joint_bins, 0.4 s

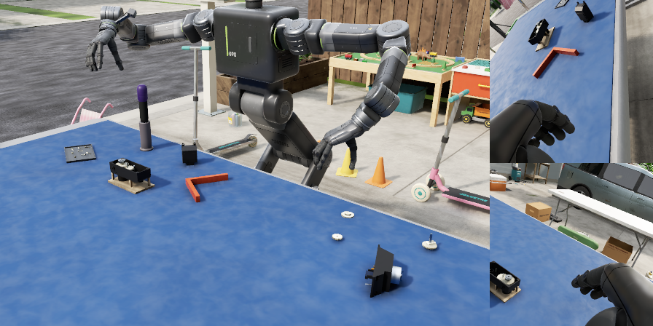R joints 57 68 -35 115 84 -60 29, 480 -241 1053, 9 41 -91, 94 26 21, 96, tips 15 -12 123, 21 106 124, 4 106 125, -13 107 122, -28 104 102. L joints 62 99 -83 81 140 -63 -94, 304 566 860, 1 -1 -100, -56 83 -1, 74, tips 15 -3 124, 21 -91 125, 4 -91 125, -13 -92 122, -27 -92 108. Torso joints 270. Base. Camera 1495 1295 1423, -69 -62 -38, -67 74 0

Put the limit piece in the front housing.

128 128 128 128 128 128 128 255 128 128 128 128 128 128 128 128 128 128 128 128 128 128 128 126 121 123 68 137 77 70 194 128 128 128 128 128 128 128 128 128 128 128 128 128 128 128 128 128 128 128
